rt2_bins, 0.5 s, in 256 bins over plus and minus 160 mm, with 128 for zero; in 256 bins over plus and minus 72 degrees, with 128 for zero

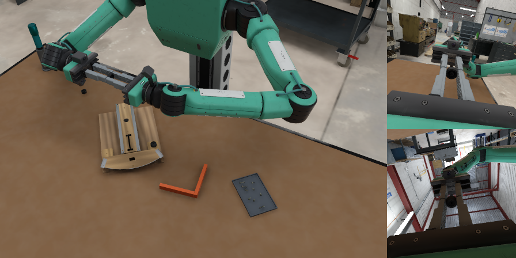R 579 -14 343, 0 100 0, -100 0 0, 21. L 579 10 341, 0 -100 0, -100 0 -1, 21. Base. Camera 1224 630 1034, -60 -33 -73, -47 88 0

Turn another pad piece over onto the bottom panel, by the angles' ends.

0 128 128 128 128 128 128 218 128 134 128 128 128 128 180 128 128 128
